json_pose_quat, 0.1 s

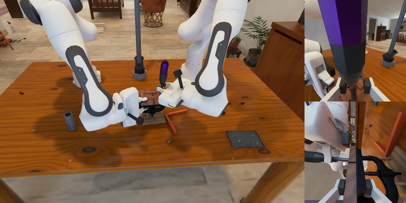R 472 19 133, -40 92 0, 0 0 -100, 34. L 441 103 206, -59 -81 2, -81 59 -3, 30. Camera 1118 3 669, -78 6 -63, 7 100 1
{"right": {"position": [0.472, 0.019, 0.133], "rotation": [0.692, -0.692, -0.145, 0.146], "gripper": 0.034}, "left": {"position": [0.441, 0.103, 0.206], "rotation": [0.633, 0.308, -0.629, 0.330], "gripper": 0.030}}

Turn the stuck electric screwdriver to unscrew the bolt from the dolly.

{"right": {"position": [0.473, 0.018, 0.133], "rotation": [0.692, -0.691, -0.145, 0.147], "gripper": 0.001}, "left": {"position": [0.441, 0.104, 0.206], "rotation": [0.663, 0.227, -0.665, 0.259]}}
